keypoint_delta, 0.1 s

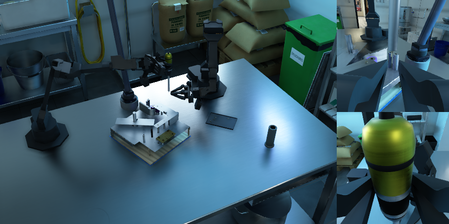R -8 977 1588, 80 33 51, 54 0 -84, 34. L 7 1150 1585, -99 15 2, 2 1 100, 13. Camera 1308, -1 63 78, 100 1 0

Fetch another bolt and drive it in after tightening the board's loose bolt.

R500495500502500496497500505 L508500500499502496500502505
